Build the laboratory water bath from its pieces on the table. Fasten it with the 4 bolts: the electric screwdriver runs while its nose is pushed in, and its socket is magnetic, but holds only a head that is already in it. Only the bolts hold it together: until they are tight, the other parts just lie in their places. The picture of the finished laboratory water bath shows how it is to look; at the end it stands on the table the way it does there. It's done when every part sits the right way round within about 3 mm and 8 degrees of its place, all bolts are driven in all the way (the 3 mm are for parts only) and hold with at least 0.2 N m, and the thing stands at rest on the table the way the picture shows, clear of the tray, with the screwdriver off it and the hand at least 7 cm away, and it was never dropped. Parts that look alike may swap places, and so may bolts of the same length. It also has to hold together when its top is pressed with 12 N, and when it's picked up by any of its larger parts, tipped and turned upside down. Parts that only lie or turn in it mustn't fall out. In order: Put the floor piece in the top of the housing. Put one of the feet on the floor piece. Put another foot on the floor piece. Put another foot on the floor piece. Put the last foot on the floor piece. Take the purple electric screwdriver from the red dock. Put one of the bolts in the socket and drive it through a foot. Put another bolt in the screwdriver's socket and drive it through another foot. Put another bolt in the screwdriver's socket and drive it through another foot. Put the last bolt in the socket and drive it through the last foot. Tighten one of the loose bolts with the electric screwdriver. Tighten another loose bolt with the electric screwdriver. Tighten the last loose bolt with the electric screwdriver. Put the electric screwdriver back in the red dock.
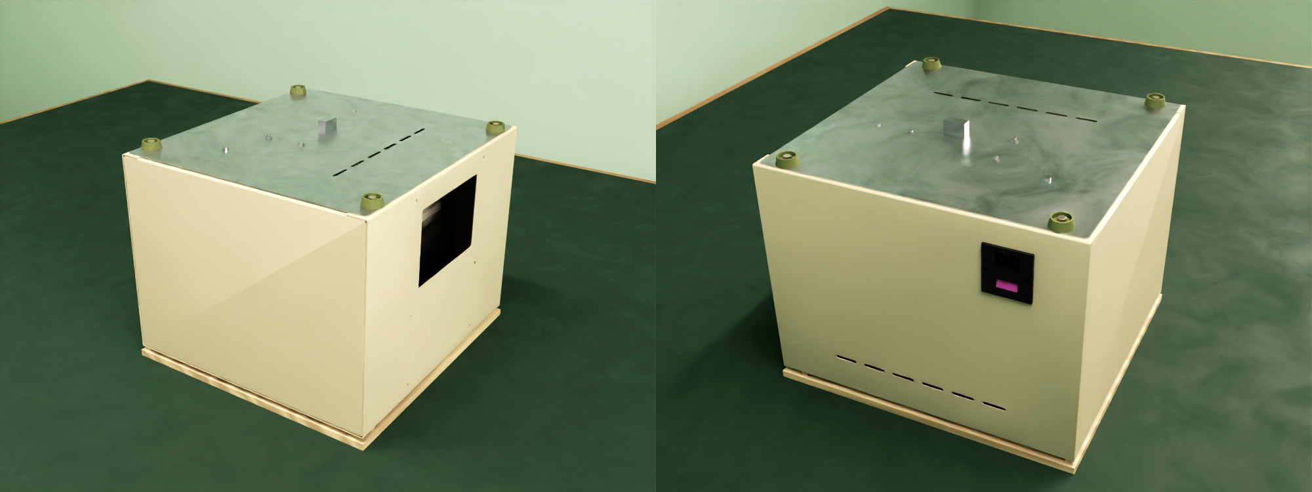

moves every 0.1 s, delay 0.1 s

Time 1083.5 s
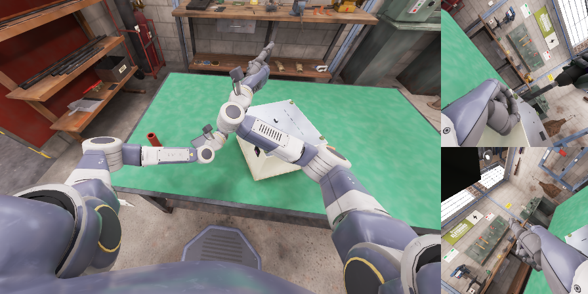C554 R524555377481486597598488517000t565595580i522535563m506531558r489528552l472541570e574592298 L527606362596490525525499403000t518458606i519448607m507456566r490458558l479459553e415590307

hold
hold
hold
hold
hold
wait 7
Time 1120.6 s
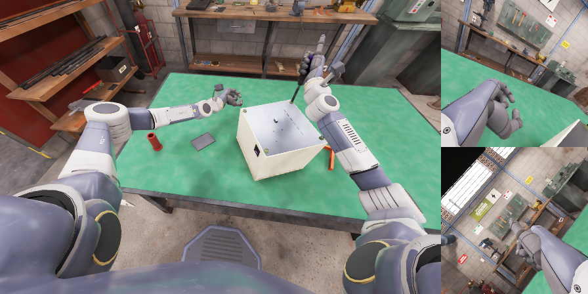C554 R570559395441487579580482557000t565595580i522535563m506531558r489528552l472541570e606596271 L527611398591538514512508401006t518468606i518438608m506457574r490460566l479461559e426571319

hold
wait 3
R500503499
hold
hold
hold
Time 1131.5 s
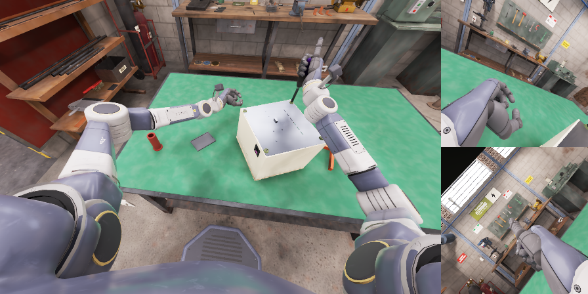C554 R570561395441488579580482557000t565595580i522535563m506531558r489528552l472541570e605597271 L527611398591538514512508401006t518468606i518438608m506457574r490460566l479461559e426571320

hold
hold
R501503499l500500499
hold
hold
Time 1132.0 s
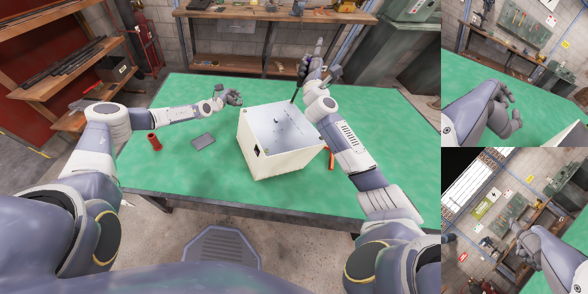C554 R570561395440488579579482558000t565595580i522534563m506531557r489527551l472540569e605597271 L527611398591538514512508401006t518468606i518438608m506457574r490460566l479461559e426571320

hold
hold
R500502499
hold
hold
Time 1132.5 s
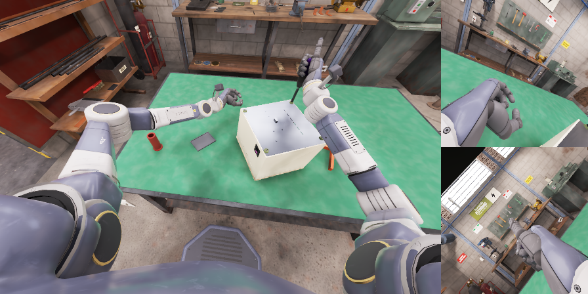C554 R570561395441488580580482557000t565595580i522535563m506531558r489528552l472540570e605597271 L527611398591538514512508401006t518468606i518438608m506457574r490460566l479461559e426571320

hold
hold
hold
R500501499
R500499499
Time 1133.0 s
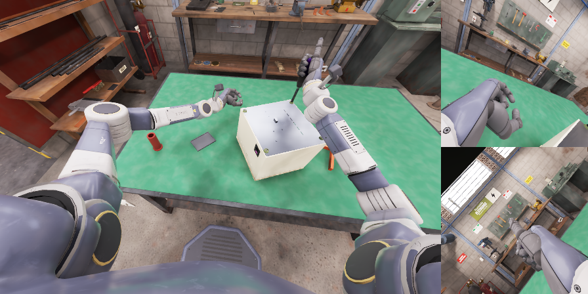C554 R570561395441488580580482557000t565595580i522535563m506531558r489528552l472540570e605597271 L527611398591538514512508401006t518468606i518438608m506457574r490460566l479461559e426571319

R500497499
R500494499
R500492498
R500489498
R499486498
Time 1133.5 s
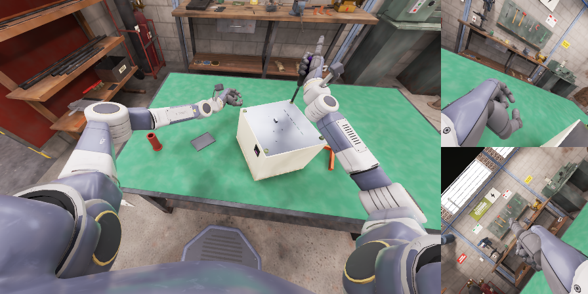C554 R570560395441488580580483557000t565595580i522535563m506531558r489528552l472540570e606596271 L527611398591538514512508401006t518468606i518438608m506457574r490460566l479461559e425571319

R499488498
R499490498
R500491499
R500493499
hold
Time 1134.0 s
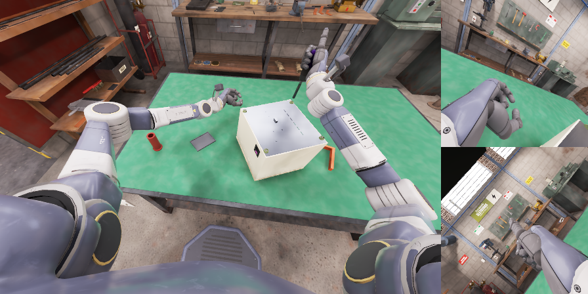C554 R570554395441487579580482557000t565595580i522534563m506531558r489528552l472540570e608591272 L527611398591538514512508401006t518468606i518438608m506457574r490460566l479461559e425570319

hold
hold
hold
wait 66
R495497495500498500500 L500492498501502501500
R490495490500495500500e508490497 L500484498502504502500
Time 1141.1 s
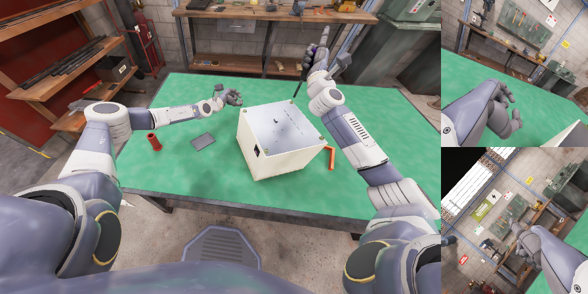C555 R570554395441487579580482557000t565595580i522534563m506531558r489528552l472540570e608591272 L527611398591538514511508401006t518468606i518438608m506457574r490460566l479461559e425571319

R482492483500492499500e515481493 L500474493504508504500
R475490477500489499500e518475491 L500467485506511505500
R471489471499486499500e518472489 L498467474508514506500
R470490467499485499500e518473487 L497471465509515506500e478513487
R471492464500484500500e515478485 L496478457510515506500
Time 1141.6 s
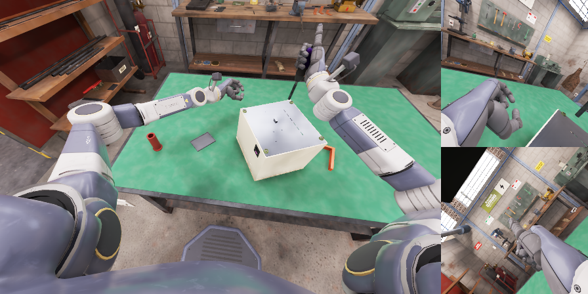C555 R558550383426487566568482572000t565595580i522534563m506531558r489528552l472540570e615582267 L527597390589546501491519402006t518468606i518438608m506457574r490460566l479461559e419569317

R473495462500484500500e512485483 L497485451509515506500
R476496460500484499500e509494481 L497489449509515505500e481521483
R479497459500484499500 L495491449509515504500
R481498458500484499500 L495492454508513504500
R482500457500484500500 L497493460506512504500
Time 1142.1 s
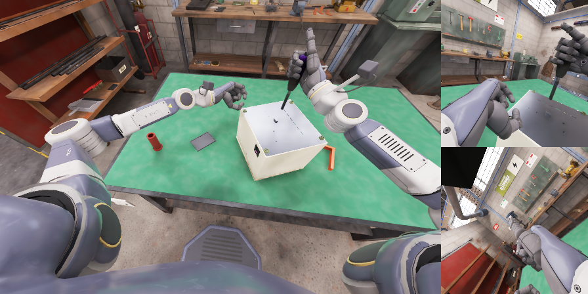C554 R544548361410487542544482588000t565595580i522534563m506531558r489528552l472540570e622576257 L524590364582556487463533413006t518468606i518438608m506457574r490460566l479461559e406575308

R482501456500484500500 L498495469505509503500
R481501456500484499500e494527481 L499496478503506501500
R481501456501484499500e492526483 L499498487501504501500
R481502457500484500500
R481502457501484500500
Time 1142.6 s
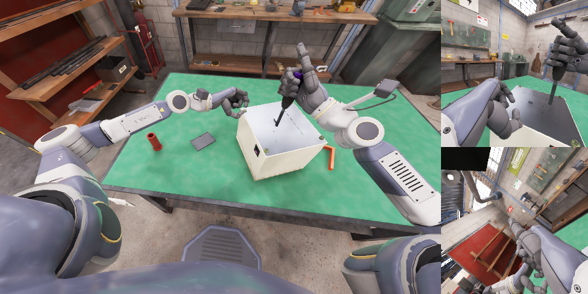C554 R532549334402486511514483598000t565595580i522534563m506531558r489528552l472540570e620590243 L523588352577560481451537421006t518468606i518438608m506457574r490460566l479461559e402577305

R482504459501485499500e492517487
R485507465500487499500
R488510472500489499500e492514490
R492512481501492500500e492514493
R496512490501495500500
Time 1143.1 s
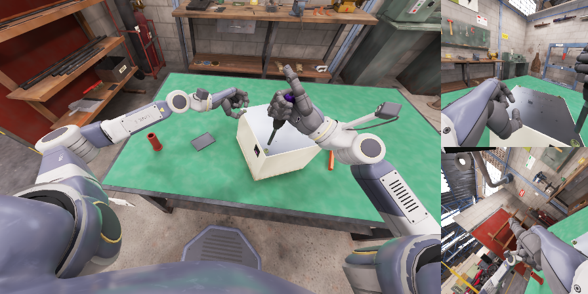C554 R525553317401486491493483598000t565595580i522534563m506531558r489528552l472540570e616597237 L523588352577560480451537421006t518468606i518438608m506457574r490460566l479461559e402577305

R499508496
hold
hold
R499499499
hold
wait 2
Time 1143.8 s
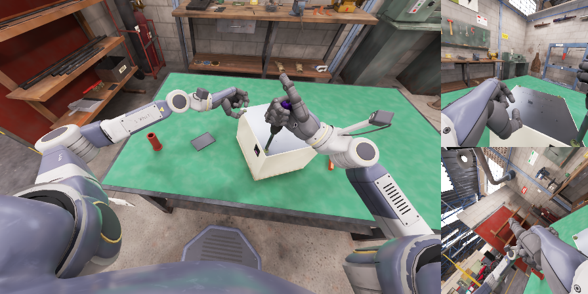C554 R524556316402486488490482598000t565595580i522534563m506531558r489528552l472540570e614601236 L523588352577560480451537421006t518468606i518438608m506457574r490460566l479461559e402577305

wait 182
R501500499
R501501499
R501501499
R501501499
R500501499
R500501499
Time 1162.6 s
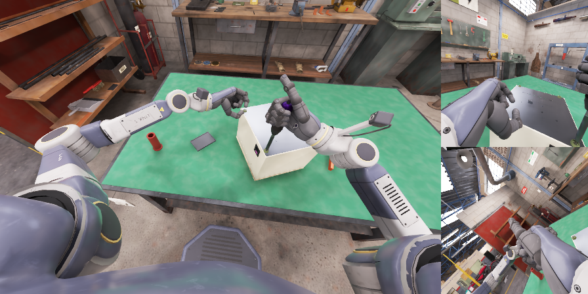C554 R525557316402486488490482598000t565595580i522534563m506531558r489528552l472540570e613601235 L523588352577560480451537421006t518468606i518438608m506457574r490460566l479461559e402577305

R500501499
R499502499
R499502499
R500501499
R499501499
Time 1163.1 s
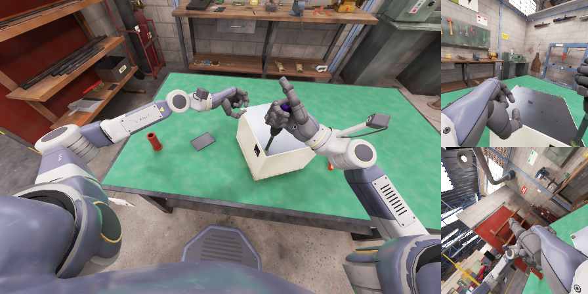C554 R525558316402486488490482598000t565595580i522534563m506531558r489528552l472540570e612602235 L523588352577560480451537421006t518468606i518438608m506457574r490460566l479461559e402577305

R499501499
R499501498
R499502498
hold
R498502498
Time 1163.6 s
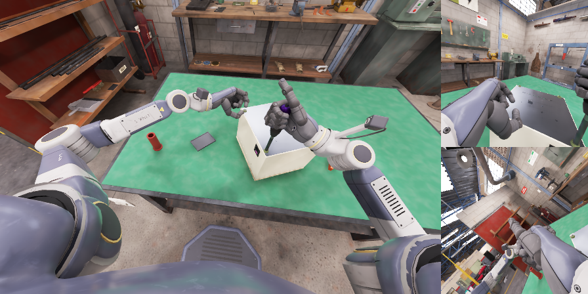C554 R525559316402486488490482598000t565595580i522534563m506531558r489528552l472540570e612603234 L523588352577560480451537421006t518468606i518438608m506457574r490460566l479461559e402577305

R498503499
hold
R500502499
R500502499
R500502500
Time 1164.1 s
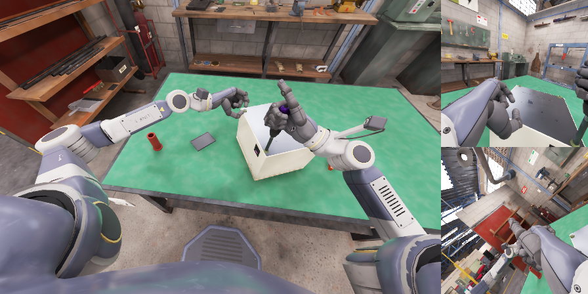C554 R524560316402488488490481598000t565595580i522534563m506531558r489528552l472540570e612603234 L523588352577560480451537421006t518468606i518438608m506457574r490460566l479461559e402577305

R500502500
hold
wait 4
R500502499
hold
R499502500
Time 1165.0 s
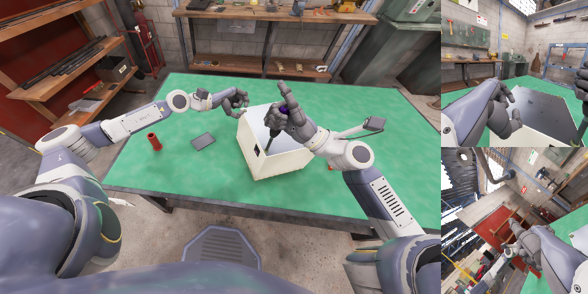C554 R524560316402487488490482598000t565595580i522534563m506531558r489528552l472540570e612603234 L523588352577560480451537421006t518468606i518438608m506457574r490460566l479461559e402577305

R499502500
hold
R500503499
hold
hold
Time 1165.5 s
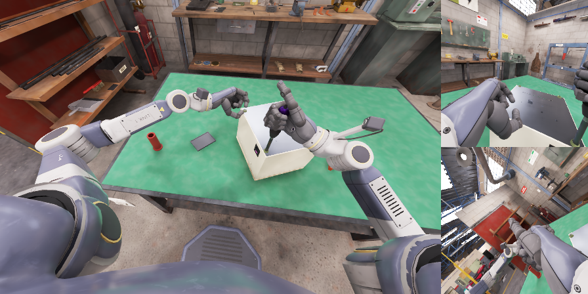C554 R524561316402488488490482598000t565595580i522534563m506531558r489528552l472540570e612603234 L523588352577560480451537421006t518468606i518438608m506457574r490460566l479461559e402577305

hold
hold
R499503500
hold
hold
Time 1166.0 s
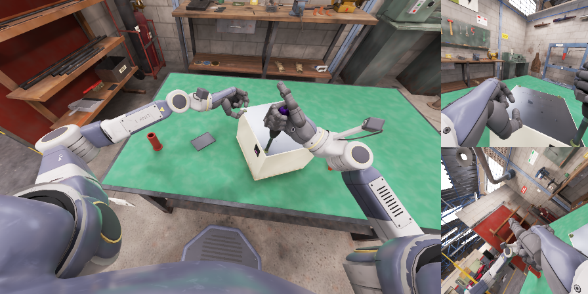C554 R524561316402488488490482598000t565595580i522535563m506531558r489528552l472540570e611604234 L523588352577560480451537421006t518468606i518438608m506457574r490460566l479461559e402577305

hold
R500502500500500501500
hold
hold
hold
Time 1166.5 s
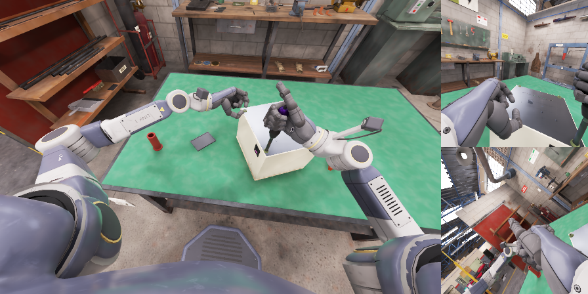C554 R524561316402488487489482598000t565595580i522534563m506531557r489527551l472540570e611604234 L523588352577560480451537421006t518468606i518438608m506457574r490460566l479461559e402577305

hold
hold
hold
hold
hold
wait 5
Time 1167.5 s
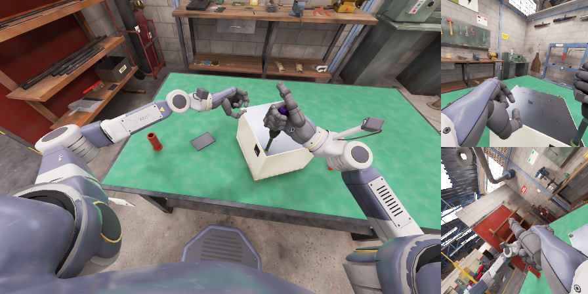C554 R524561316401488488490482598000t565595580i522534563m506531558r489527552l472540570e611604234 L523588352577560480451537421006t518468606i518438608m506457574r490460566l479461559e402577305

R500500499
R500498499
R500495500
R500493499
R500491499
R499490498
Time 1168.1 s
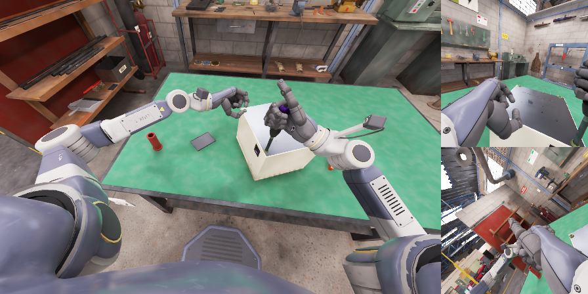C554 R524559316402487488490482598000t565595580i522534563m506531558r489527552l472540570e612603234 L523588352577560480451537421006t518468606i518438608m506457574r490460566l479461559e402577305

R499490498e506492505 L499499498
R500490498
R500490499
R500491499
R499494499
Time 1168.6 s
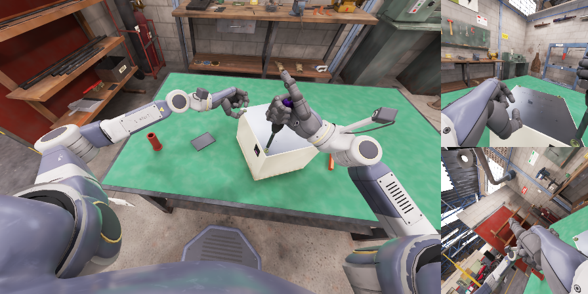C554 R525554316402487488490482598000t565595580i522534563m506531558r489527552l472540570e615599237 L523588352577560480451537421006t518468606i518438608m506457574r490460566l479461559e402577305

hold
R499499498
hold
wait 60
R500499499
R504498501500501499500
